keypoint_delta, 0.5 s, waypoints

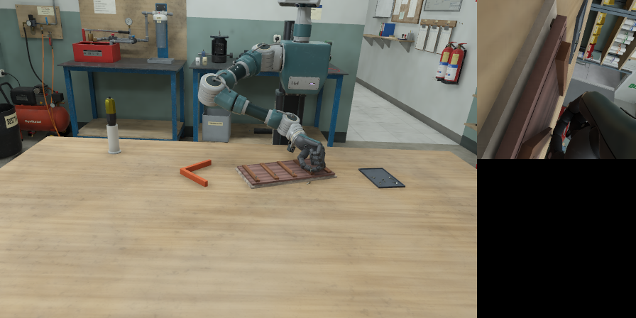R 269 497 1116, -20 46 -86, 98 0 -22, 0, tips 18 39 106, 19 52 108, 7 44 71, -10 41 63, -21 40 58. Base. Camera 527, 2 38 92, 100 -4 0

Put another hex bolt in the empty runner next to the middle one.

R499501501t500499500i500501500m500500500r500500499l500500500
